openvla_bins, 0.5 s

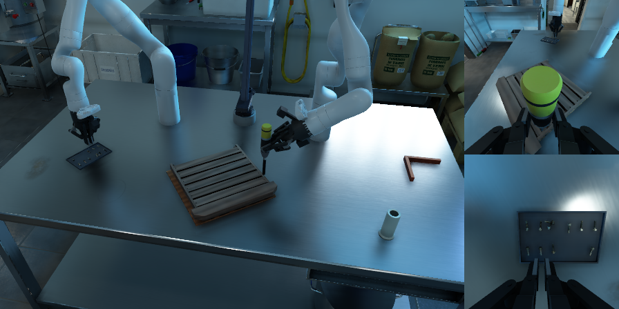R -571 -63 1492, 0 79 61, -63 48 -61, 8. L 121 -35 1223, -80 39 46, 16 -60 79, 31. Camera 914, 0 -79 -61

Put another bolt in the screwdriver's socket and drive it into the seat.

130 136 134 128 128 128 27 129 134 131 128 128 128 1
